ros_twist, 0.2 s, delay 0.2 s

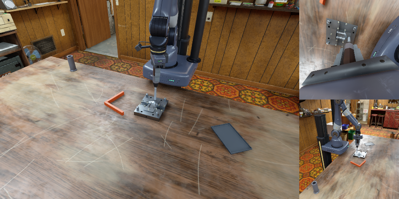R 323 54 921, 0 -1 -100, -84 -54 1, 29. Base. Camera 984 309 1318, -73 -32 -60, -41 91 2

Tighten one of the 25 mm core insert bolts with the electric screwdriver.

twist: {linear: {x: 0.000, y: 0.000, z: 0.000}, angular: {x: 0.00, y: 0.00, z: 0.00}}
gripper: {position: 0.000}
cmd_vel: {linear: {x: 0.000, y: 0.000}, angular: {z: 0.00}}
